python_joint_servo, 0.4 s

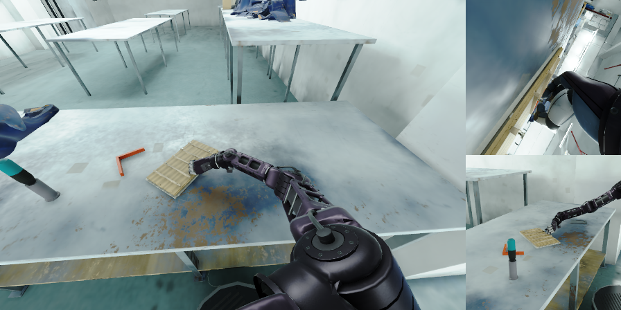R joints 39 40 -47 66 -58 36 22, 628 -174 33, 91 18 -38, -23 97 -9, 6, tips 14 26 90, 15 52 91, 6 36 62, -8 34 55, -18 33 50. Torso joints 618. Base. Head -34 44. Camera 119 -48 582, 59 -40 -70, -56 -83 0
arm.servo_j([0.685, 0.689, -0.826, 1.160, -1.005, 0.623, 0.382])
arm.gripper.move(0.006)
arm.move_thumb(0.014, 0.026, 0.090)
arm.move_index(0.015, 0.052, 0.091)
arm.move_middle(0.006, 0.036, 0.062)
arm.move_ring(-0.008, 0.034, 0.055)
arm.move_little(-0.018, 0.033, 0.050)
torso.move(0.618)
base.move(0.000, 0.000, 0.000)
head.move(-0.594, 0.776)

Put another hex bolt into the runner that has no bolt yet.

arm.servo_j([0.678, 0.724, -0.837, 1.220, -1.013, 0.600, 0.421])
arm.gripper.move(0.005)
arm.move_thumb(0.014, 0.026, 0.091)
arm.move_little(-0.018, 0.033, 0.049)
